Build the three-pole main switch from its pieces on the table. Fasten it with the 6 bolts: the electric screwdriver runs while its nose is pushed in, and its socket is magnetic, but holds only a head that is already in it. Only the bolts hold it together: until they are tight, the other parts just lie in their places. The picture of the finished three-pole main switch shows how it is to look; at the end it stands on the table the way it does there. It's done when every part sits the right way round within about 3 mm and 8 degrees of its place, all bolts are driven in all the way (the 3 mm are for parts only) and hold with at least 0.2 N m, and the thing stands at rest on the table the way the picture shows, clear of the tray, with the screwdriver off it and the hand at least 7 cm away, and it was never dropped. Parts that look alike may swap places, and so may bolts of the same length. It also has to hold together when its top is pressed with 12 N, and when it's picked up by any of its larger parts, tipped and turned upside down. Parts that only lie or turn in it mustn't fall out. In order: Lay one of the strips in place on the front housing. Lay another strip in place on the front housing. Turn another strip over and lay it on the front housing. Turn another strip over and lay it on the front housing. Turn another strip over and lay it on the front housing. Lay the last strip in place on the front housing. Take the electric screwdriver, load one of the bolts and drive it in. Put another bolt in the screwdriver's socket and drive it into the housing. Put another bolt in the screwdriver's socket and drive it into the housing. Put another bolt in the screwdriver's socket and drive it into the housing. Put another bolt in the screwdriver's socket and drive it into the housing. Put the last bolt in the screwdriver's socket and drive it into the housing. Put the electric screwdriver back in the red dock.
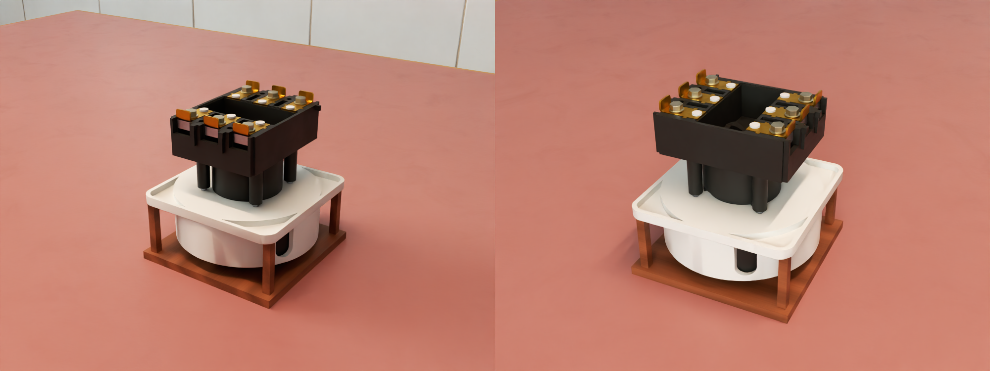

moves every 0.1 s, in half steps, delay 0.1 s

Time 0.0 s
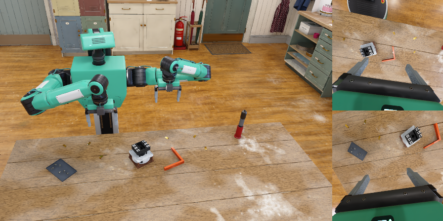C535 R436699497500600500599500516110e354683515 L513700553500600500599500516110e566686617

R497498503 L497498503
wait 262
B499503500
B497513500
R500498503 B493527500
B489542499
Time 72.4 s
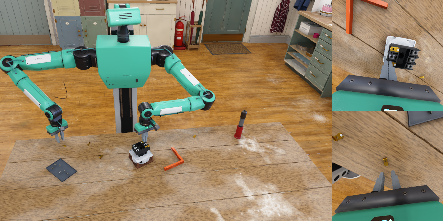C535 R354783557500600501435500424020e287681602 L483762540498600499418498443000e570710578

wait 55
R506504500500502500500
R511512494
R513518493499504501500
R514518494
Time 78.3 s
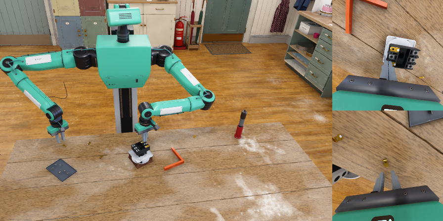C535 R355784557500600501434500424020e288682600 L483762540498600499418497443000e570710578

R511518497
R504516499
R501512501
R501506501
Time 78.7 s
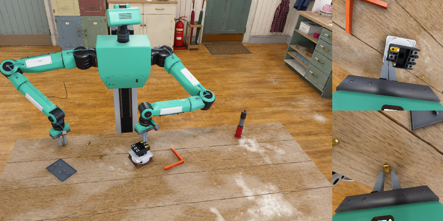C535 R356789556499600500433500425020e289684596 L483762540497600499418498443000e570710578

R501502501
hold
hold
R500500500500500500489
hold
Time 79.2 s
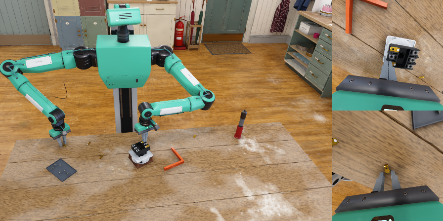C535 R356789556500600500433500425020e289684596 L483762540497600499418497443000e570710578

hold
hold
hold
R501500501500500500497
hold
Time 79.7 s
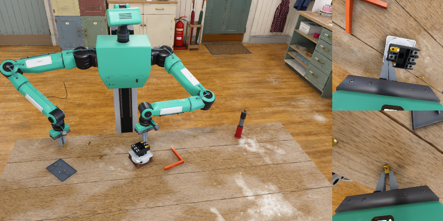C535 R356789556500600500434500425010e289684596 L483762540497600499418497443000e570710578

hold
hold
Re496526521
hold
hold
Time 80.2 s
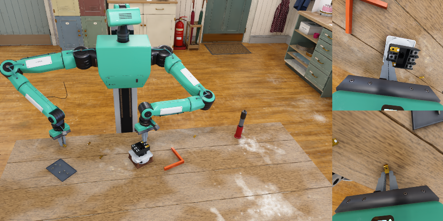C535 R357789555500600500434500425010e289685596 L483762540497600499418497443000e570710578

hold
hold
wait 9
L503500503
L503500503500500500514
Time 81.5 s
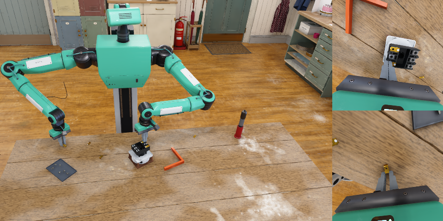C535 R357789556500600500434500425010e289688599 L483762540497600499418497443000e570710578

L503500503500500500508
R499500501
hold
hold
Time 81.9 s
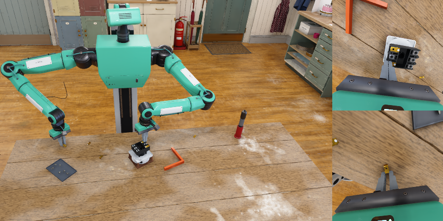C535 R356789556500600500434500425010e289688599 L483762540497600499418497443000e570710579

hold
R499494501 L500494503
R501482501 L500480503497500503500
R510462499499500499500 L497462500494500511504
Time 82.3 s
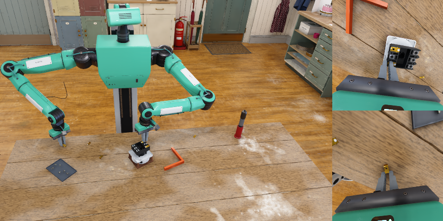C535 R356789556500600500434500425010e289687599 L483761540497600499418497443006e570710579

R524442496500496492500 L496444496490502527500
R544434490501490484500 L490436493483506545500
R569438481503482475500 L489440492475508562500
R589446475503478469500 L486446492468510572500
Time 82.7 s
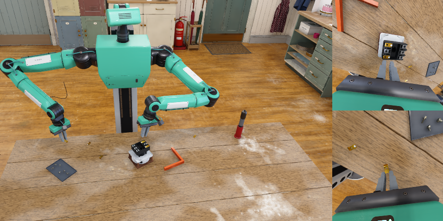C535 R363777554508600501438506422010e288684601 L481750539473596490420472446010e577709585

R596452474501476465500 L484446487465510578500
R595454475500478463500 L484444487462510581500
R595454475497478463500 L487442490462508581500
R596454477497478463500 L491442492461504579500
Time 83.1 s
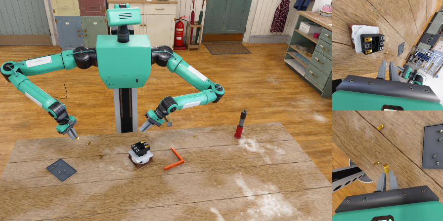C535 R382767548532594505455520413010e290687595 L478738536426562474447423465010e589715607

R590454477496480465500e521516456 L494450489462502575500
R588454474494482466500 L496460487465500567500
R586452473493482465500 L486470486471500555500
R588452474493480462500 L476482487479498541500
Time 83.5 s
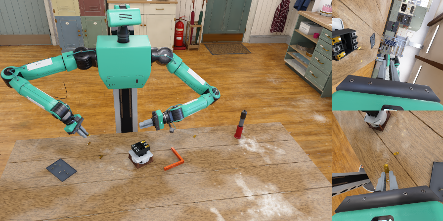C535 R402758542554584508474526407010e294691586 L477728534407511466492401489010e588730623

R586454473490482462500 L472492489487498524500
R589452473490484462500 L476496493
R590448474488484463500
R593446474487484462500
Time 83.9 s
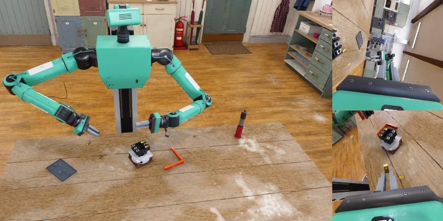C535 R420748536573567512494524403010e300697578 L471727532406495465507400496010e576745626

R592448475486486460500 L500500503
R589450475486488460500
R590452474486490460500 L499498501
R592456475484492462500
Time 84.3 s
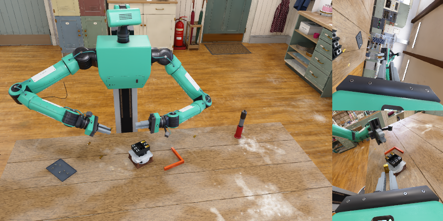C535 R440737530588545514509513401010e309706569 L471727532406495465507400496010e576745626

R588472483487494468500e562556469
R581486492489496475500
R569500501493498484500
R558508507496500493500
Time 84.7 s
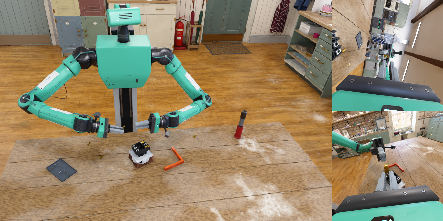C535 R457732527595527515515502401010e321718562 L471727532406495465507400496010e576745626

R544508507
R528506505
R513502504
hold
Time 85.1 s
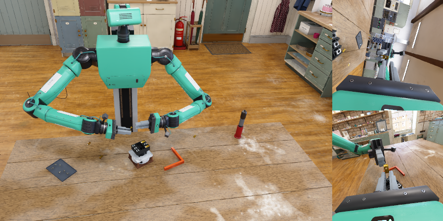C535 R466734528595526515516501401010e329722558 L471727532406495465507400496010e576745626

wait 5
R500498503
hold
hold
hold
L496498499499500501500
L490498490
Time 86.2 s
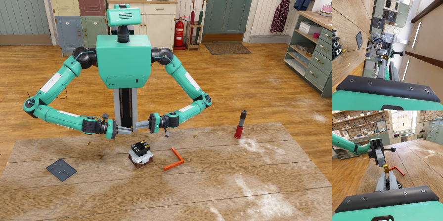C535 R466734528595526515515501401010e329722558 L471727531406495465507400496010e576745626

L486498486
L484498487497500500500
L484498490
L486498494
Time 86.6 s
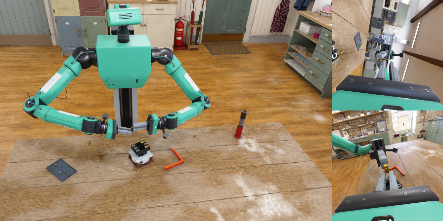C535 R466734528595526515515501401010e329722558 L468727529406494465508400498010e573746623

L490498496
hold
hold
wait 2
L500498503
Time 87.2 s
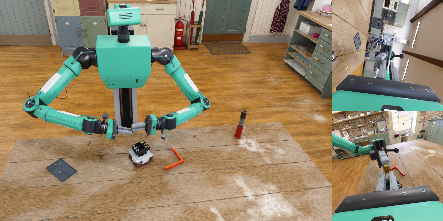C535 R466734528595526515515501401010e329722558 L467727528406494465508400498010e572747621

L500498503500500500490
hold
hold
hold
hold
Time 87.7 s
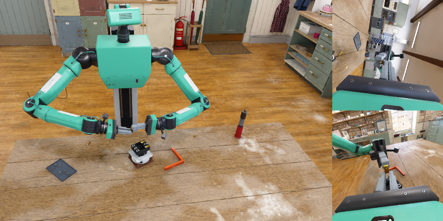C535 R466734528595526515515501401010e329722558 L467727528406494465508400498000e572747621

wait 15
R501498501500500500510
hold
R499498501
R490496501
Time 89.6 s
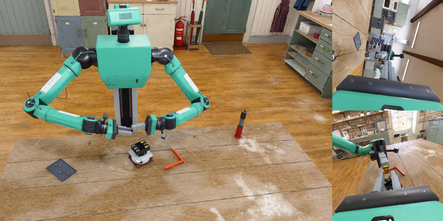C535 R466734528595526515515501401020e329722558 L467727528406494465508400498000e572747621

R476492499
R459494499504502504500 L507500504500500497500
R445498499510504510500 L514502508503500494500
R446516500524508521500 L510514507511500480500
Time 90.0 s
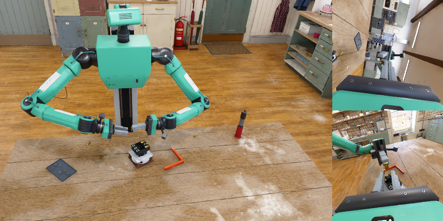C535 R460733527595528515514503401020e325720560 L468727528406495465506400498000e573746621

R456538507538516535500 L496528504520500463500
R465552510544522544500 L492538500525500449500e556390426
R468556510544524544500 L492542500529498442500e533396418
R469556511541528544500 L492546503534498438500
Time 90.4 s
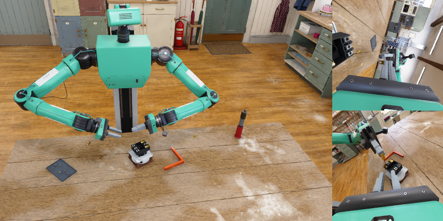C535 R451742528587547513498531405020e319709560 L467734528409526467478404483000e583730613

R466556514541534546500 L494548503536496432500
R463554514541540549500 L497550503536494429500
R462556516540544548500e513456476 L501548501535492428500
R460558514536546546500 L500544503532492431500
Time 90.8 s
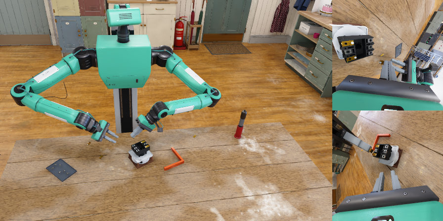C535 R444754531571570511461551424020e318699556 L466745528435573477438432460000e581715594

R460558514533550546500 L500538503528492435500
R460554514530552547500 L499532504524492445500
R462552516524556547500 L500526506520494455500
R463550514520558545500 L500522506517496463500
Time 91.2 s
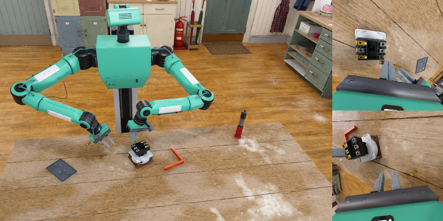C535 R435766533547588507422546457020e322694552 L467753528474596491420473446000e567706574

R462550513516558544500 L501520504514496466500
R463548512512556540500 L501518504513496470500
R466540512507550535500 L500514503508498477500
R472530511503544531500e531506480 L500508503506498486500
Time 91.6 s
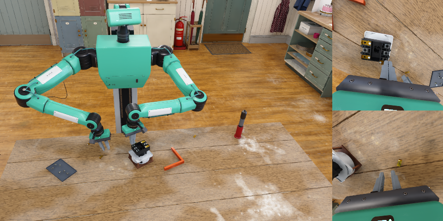C535 R427777535521598503402521498020e327696548 L467757529497600500418498443000e555703565

R476524510500540528500
R480520509499534524500
R484514507500526517500
R490506504499516510500
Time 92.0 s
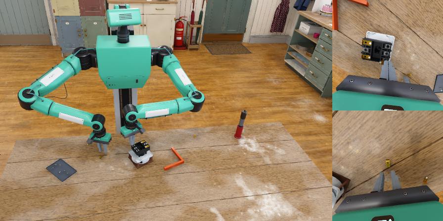C535 R422783537503600500403503525020e332697545 L467758529502600502418502442000e552703563

hold
R500500503
R501500504500500500500
hold
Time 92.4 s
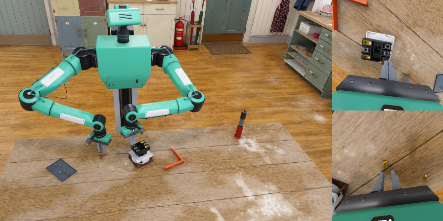C535 R421783537500600500405500530020e333698544 L467758529502600502418502442000e552703563

R501498501
hold
hold
hold
hold
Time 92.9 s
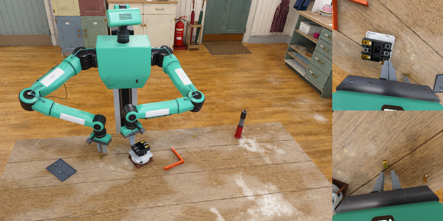C535 R421783537500600500405500530020e334698544 L467758529502600502418502442000e552703563

hold
hold
hold
L501502501
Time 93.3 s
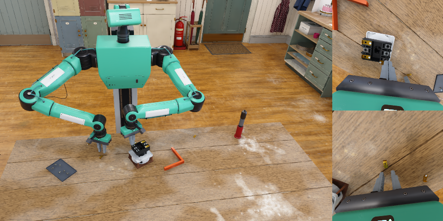C535 R421783537500600500405500530020e334698544 L467758529502600502418502442000e552703563

L503510500
L503516500500502497500
L503516500
L500514503
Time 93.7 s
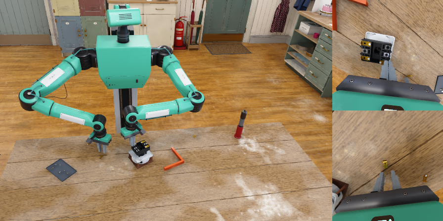C535 R421783537500600500405500530020e334698544 L467760528502600502418503443000e552703563

L499508504
L499504504
L500504503
L501502501
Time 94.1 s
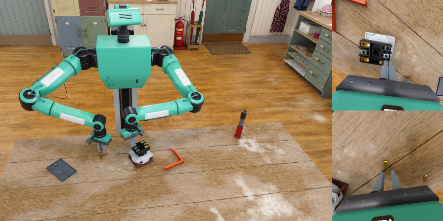C535 R421783537500600500405500530020e334698544 L467761528503600502418503443000e551704563

L503502500
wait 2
L501502504
L500502506
L501502507
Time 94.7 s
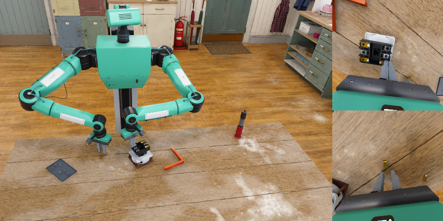C535 R421783537500600500405500530020e334698544 L467761528503600502418503443000e552704563

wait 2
L501500504
L500502503
L499502501
hold
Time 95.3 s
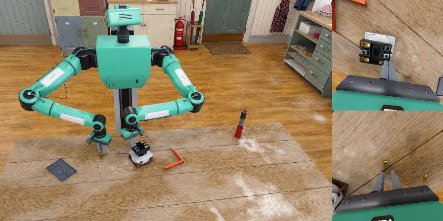C535 R421783537500600500405500530020e333698544 L467761528503600502418503443000e552704563

L497502500
hold
L500502500
L503500500
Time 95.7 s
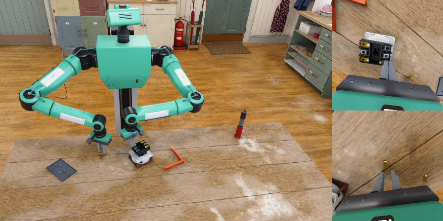C535 R421783537500600500405500530020e334698544 L467761528503600502418504443000e551704563

hold
L503502503
L504502504
hold
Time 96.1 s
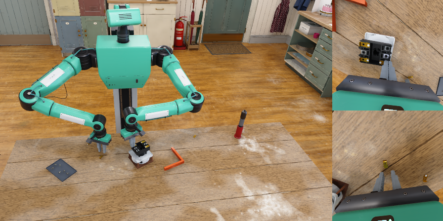C535 R421783537500600500405500530020e334698544 L467761528503600502418503443000e551704563

L504500504
hold
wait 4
Le493540513
hold
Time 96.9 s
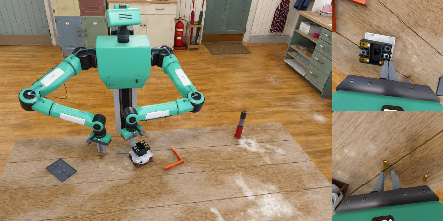C535 R421783537500600500405500530020e333698544 L467761528503600502418503443000e552704563

L503502506
hold
hold
hold
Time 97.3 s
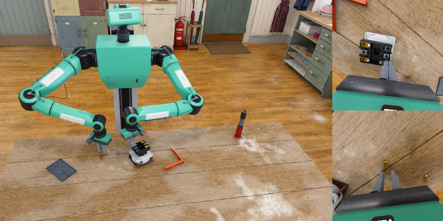C535 R421783537500600500405500530020e334698544 L467761529503600502418503443000e551709565

hold
hold
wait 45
R501504499500502500500
R501510496
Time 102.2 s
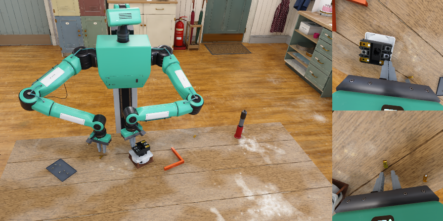C535 R421783537500600500405500530020e334698545 L467761529503600502418503443000e551709565

R503516494501504501500
R504518496
R503518497
R500516500
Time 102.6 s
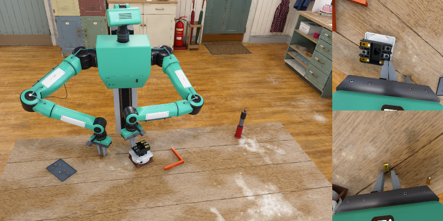C535 R422787536500600501405499532020e335700544 L467761529503600502418503443000e551709565

R499512501
R501506501
R501502501
hold
hold
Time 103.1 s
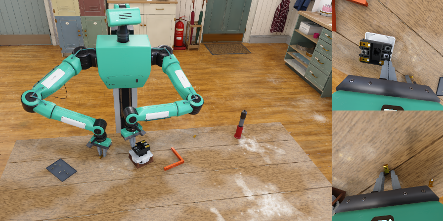C535 R421789536500600500405500532020e335701544 L467761529503600501418503443000e551709565

R501502501500500500489
hold
hold
R500502503500500500497
